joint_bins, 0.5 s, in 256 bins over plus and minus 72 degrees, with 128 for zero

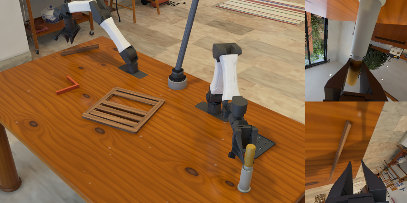R joints -76 41 61 64 112 83, 160 -791 70, -31 -31 -90, 35 -91 20, 28. L joints -50 14 131 -51 91 0, 387 695 132, 63 77 -8, -78 63 -1, 31. Camera 1321 1198 1026, -58 -61 -54, -72 69 -2

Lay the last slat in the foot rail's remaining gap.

112 120 141 143 97 164 96 128 128 128 128 128 128 73
